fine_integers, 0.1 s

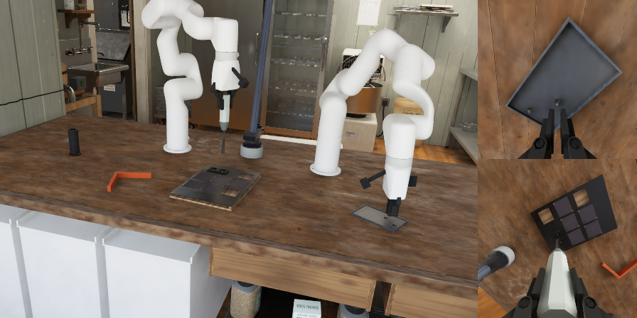R 288 -45 291, -1 1 -100, 86 -52 -1, 34. L 418 562 43, -1 7 -100, -99 -16 0, 8. Camera 1652 373 604, -91 -24 -35, -27 96 5
28776,-4532,29147,-27250,-15386,22,3363,41831,56182,4343,-23630,20061,835,821

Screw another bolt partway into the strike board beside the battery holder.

28781,-4534,29270,-27252,-15382,19,0,41832,56182,3993,-23629,20059,835,910
